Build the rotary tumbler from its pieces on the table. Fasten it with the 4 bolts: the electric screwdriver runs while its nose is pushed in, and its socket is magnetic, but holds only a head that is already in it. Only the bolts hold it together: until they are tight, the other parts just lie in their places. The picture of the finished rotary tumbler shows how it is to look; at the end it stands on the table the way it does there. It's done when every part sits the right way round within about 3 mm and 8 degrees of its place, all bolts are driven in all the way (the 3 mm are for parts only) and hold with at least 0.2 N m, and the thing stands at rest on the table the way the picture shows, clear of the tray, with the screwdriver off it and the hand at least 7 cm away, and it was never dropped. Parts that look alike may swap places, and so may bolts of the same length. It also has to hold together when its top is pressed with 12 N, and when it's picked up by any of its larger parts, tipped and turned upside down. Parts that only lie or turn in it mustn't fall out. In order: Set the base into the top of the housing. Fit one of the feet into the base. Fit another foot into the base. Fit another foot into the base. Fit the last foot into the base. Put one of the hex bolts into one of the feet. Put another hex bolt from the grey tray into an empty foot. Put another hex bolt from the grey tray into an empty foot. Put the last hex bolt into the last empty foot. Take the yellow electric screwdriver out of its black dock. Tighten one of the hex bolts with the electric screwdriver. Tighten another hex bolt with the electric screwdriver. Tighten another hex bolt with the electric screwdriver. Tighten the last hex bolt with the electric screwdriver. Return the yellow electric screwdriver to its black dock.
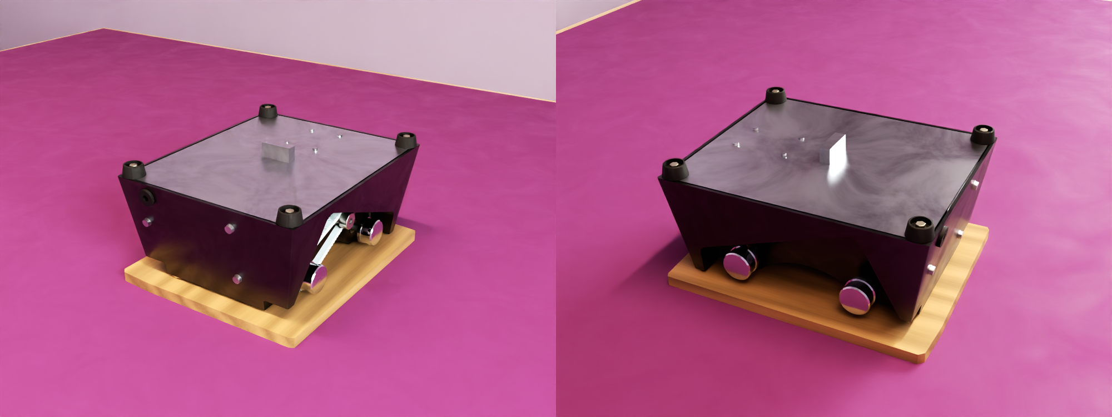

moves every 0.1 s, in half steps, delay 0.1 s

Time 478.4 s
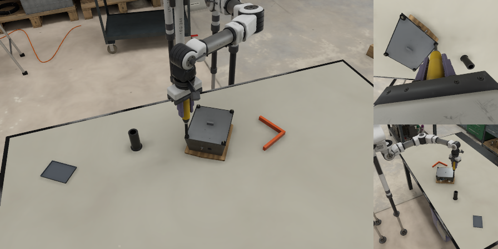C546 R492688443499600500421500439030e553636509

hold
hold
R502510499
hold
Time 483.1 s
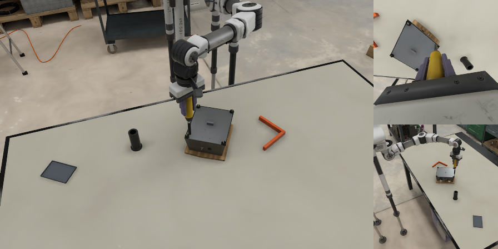C546 R495683440501600500421501439030e551634509

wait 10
R497498503
R488498513
R480500523
R484500519
R494502508
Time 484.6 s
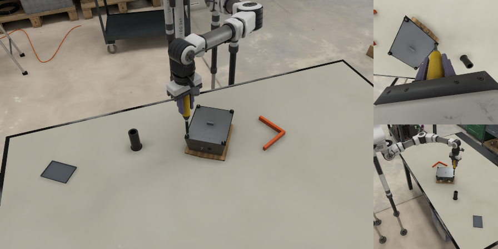C546 R492684443501600500421501439030e551633509

R500502500
R500504500
R500502500
hold
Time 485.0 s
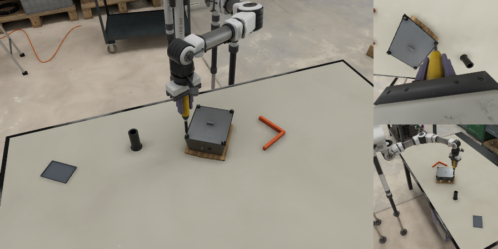C546 R492684443501600500421501439030e552634509

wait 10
R500500500
R500502500
R500504500
hold
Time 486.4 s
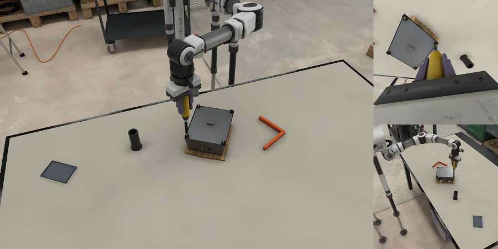C546 R492685443501600500421501439030e552634509

hold
R500502500
R500504500
R500504500
hold
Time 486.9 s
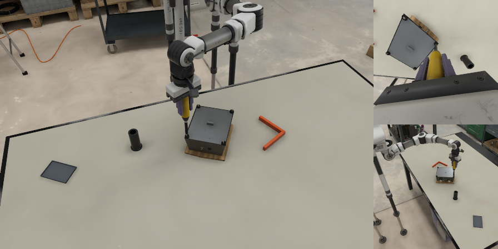C546 R492686443501600500421501439030e552635509

hold
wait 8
R500498503
R497500505
R495502507
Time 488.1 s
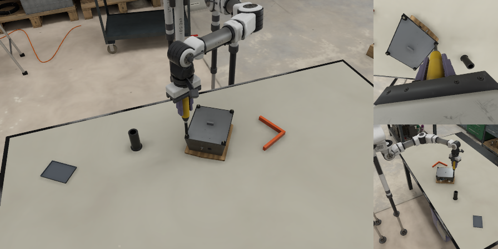C546 R492686443501600500421501439030e552635509

hold
R498502501
R500504500
hold
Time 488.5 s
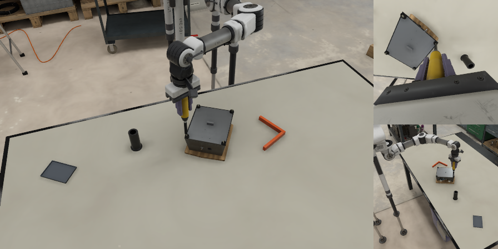C546 R491687444501600500421501439030e552635509

hold
hold
hold
hold
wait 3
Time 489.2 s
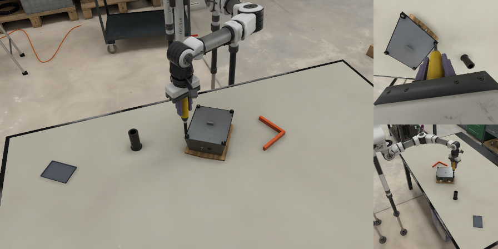C546 R491687444501600500421501439030e552635509

hold
hold
hold
hold
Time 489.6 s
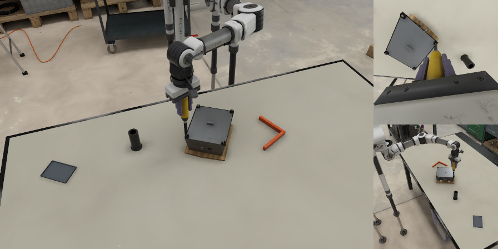C546 R491687444501600500421501439030e552635509

hold
R502500499
R505500496
R505500493
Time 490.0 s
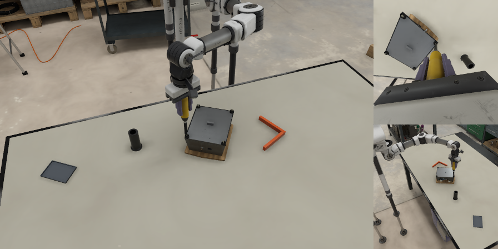C546 R491687444501600500421501439030e552635509

R505500493
hold
R502498499
hold
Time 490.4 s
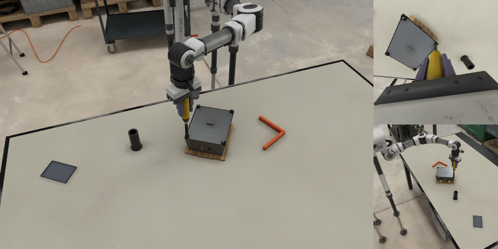C546 R492687443501600500421501439030e552635509

hold
hold
hold
hold
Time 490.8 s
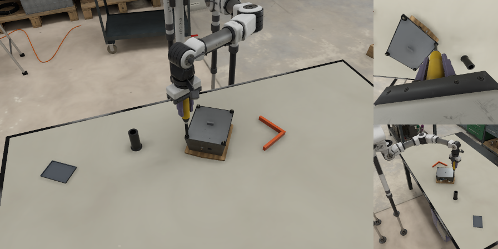C546 R492687443501600500421501439030e552635509

hold
hold
hold
hold
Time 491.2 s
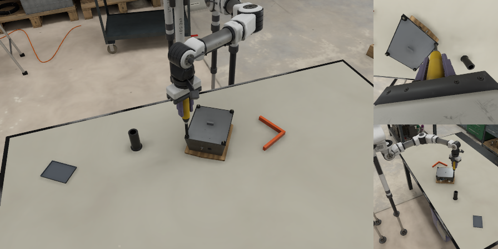C546 R492687443501600500421501439030e552635509

hold
hold
hold
hold
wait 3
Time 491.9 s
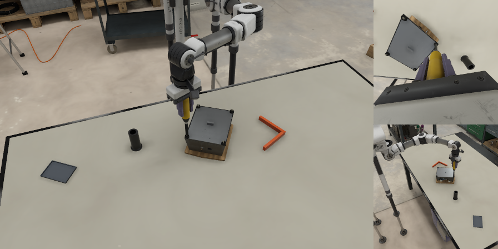C546 R492687443501600500421501439030e552635509

hold
hold
R500500500
hold
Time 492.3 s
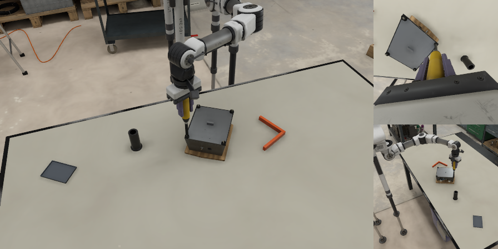C546 R492687443501600500421501439030e552635509

hold
R500502500
hold
hold
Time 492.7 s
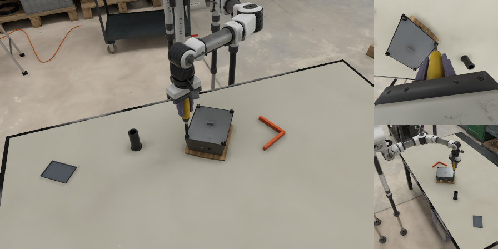C546 R492687443501600500421501439030e552635509

hold
hold
hold
hold
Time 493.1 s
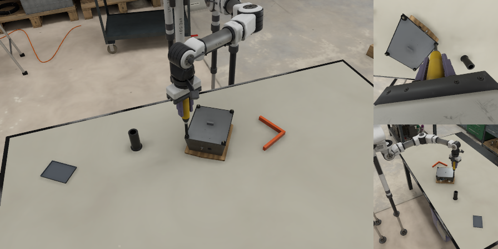C546 R492687443501600500421501439030e552635509

hold
hold
hold
hold
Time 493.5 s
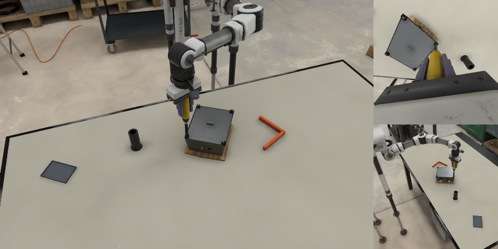C546 R492687443501600500421501439030e552635509

R502504499
R502508499
R502512499
hold
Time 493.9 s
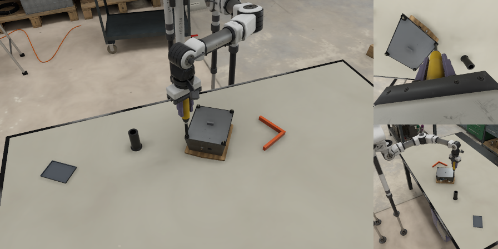C546 R492688443501600500421501439030e552636509

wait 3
R502508499
hold
R502510499
hold
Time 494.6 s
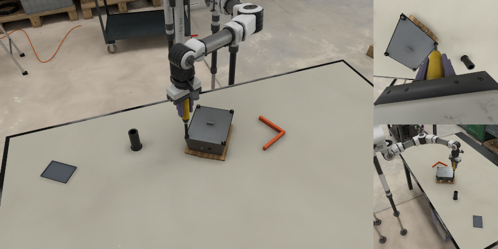C546 R492688443500600500421500439030e552636509

hold
hold
hold
hold
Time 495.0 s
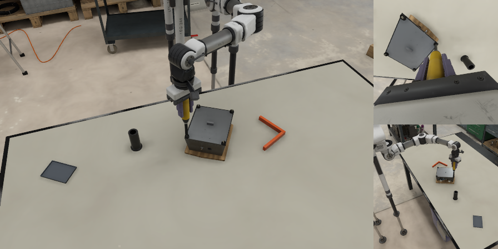C546 R492688443500600500421500439030e552636509

hold
hold
R502510499
hold
hold
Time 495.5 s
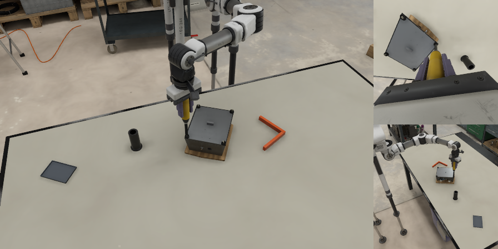C546 R492688443500600500421500439030e552636509

hold
hold
hold
hold
hold
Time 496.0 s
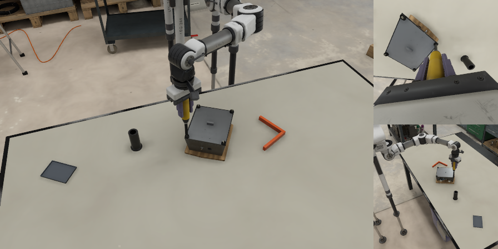C546 R492688443500600500421500439030e552636509

hold
hold
hold
hold
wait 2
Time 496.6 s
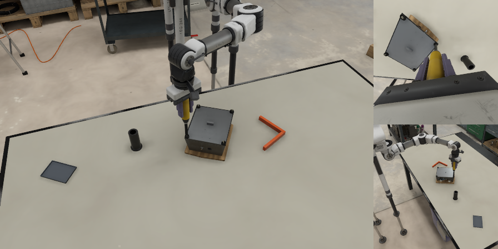C546 R492688443500600500421500439030e552636509

hold
hold
hold
hold
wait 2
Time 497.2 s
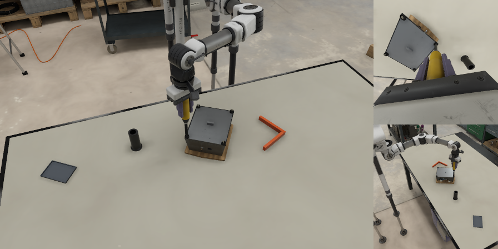C546 R492688443500600500421500439030e552636509

hold
hold
hold
hold
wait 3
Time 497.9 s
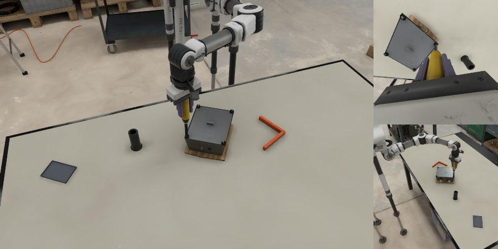C546 R492688443500600500421500439030e552636509

hold
hold
hold
hold
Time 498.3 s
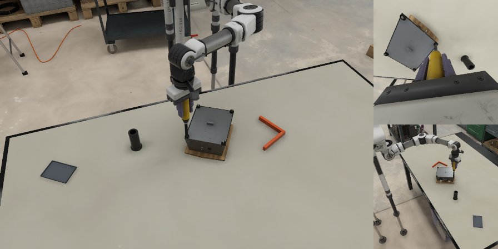C546 R492688443500600500421500439030e552636509

hold
hold
hold
hold
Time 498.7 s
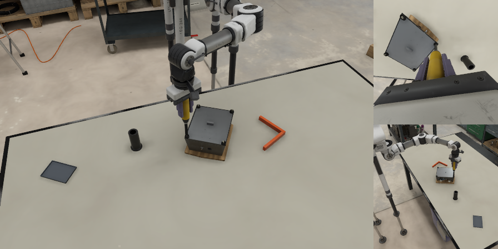C546 R492688443500600500421500439030e552636509

hold
R503504497
R503490497
R505480496
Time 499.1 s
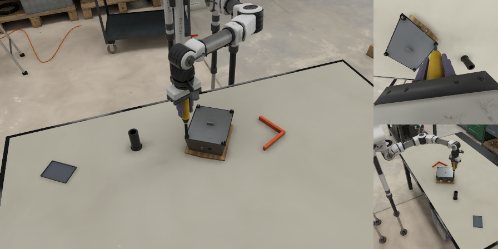C546 R492688443500600500421500439030e552636509

R509474492
R509472489
R512482487
R511494488
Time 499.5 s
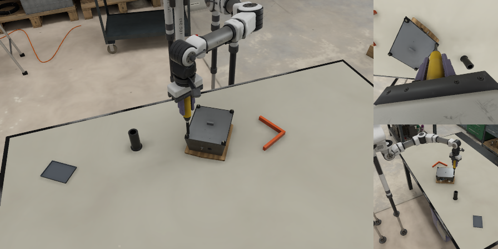C546 R493684441501600500421501439030e551634509

R506498492
hold
hold
hold
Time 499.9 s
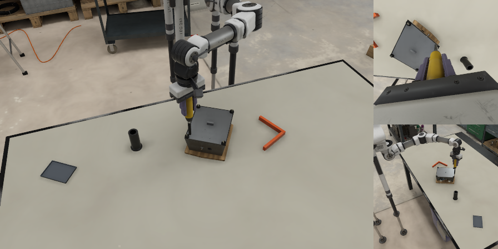C546 R495683440501600500421501439030e551634509

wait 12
R492500509
R481502521
R481502521500502500500
R491502511
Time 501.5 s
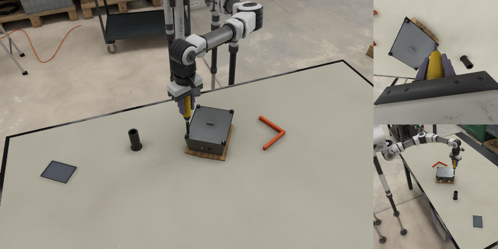C546 R492684442501600500421501439030e551634509

R498502501
R500504500
hold
hold
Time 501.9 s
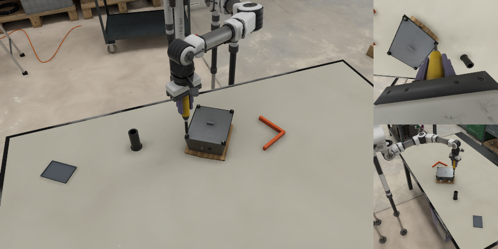C546 R492685443501600500420501440030e552634509

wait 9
R500500500
R500502500
R500504500
hold
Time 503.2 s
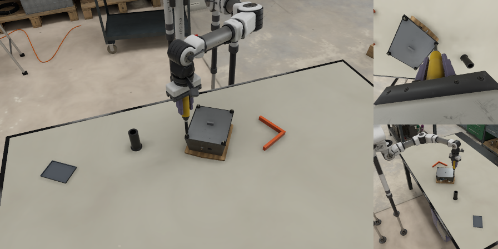C546 R492685443501600500420501440030e552634509

hold
R501500502
R501502502
R500504500
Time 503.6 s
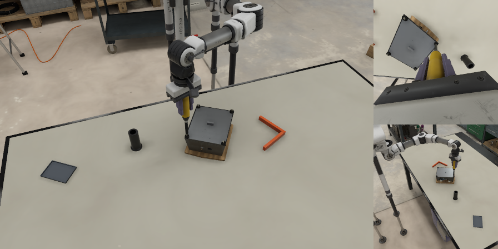C546 R492686443501600500420501440030e552634509

R500506500
hold
R500500500
hold
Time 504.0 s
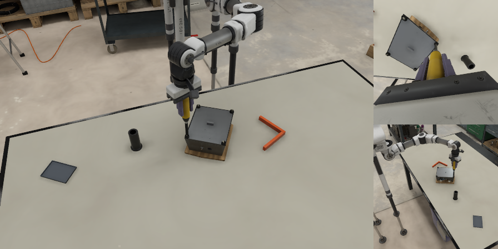C546 R492687443501600500420501440030e552635509

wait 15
R500498503
R500496506
R500498506
R500500503
R500504500
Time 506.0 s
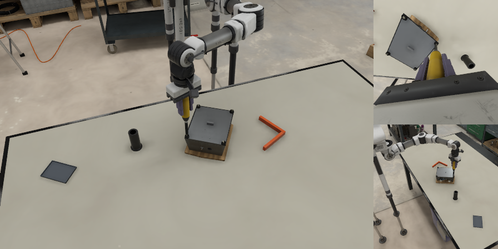C546 R492686443501600500420501440030e553635509

R500504500
R500502500
hold
hold
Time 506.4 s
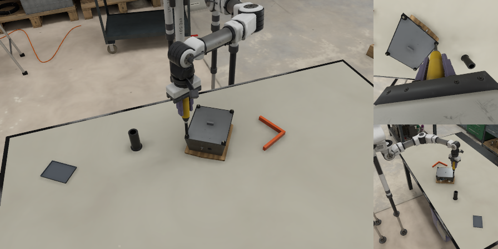C546 R492687443501600500420501440030e553635509

R500500500
hold
hold
hold
hold
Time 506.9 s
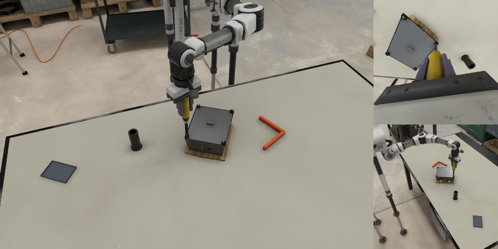C546 R492687443501600500420501440030e553635509

hold
hold
hold
hold
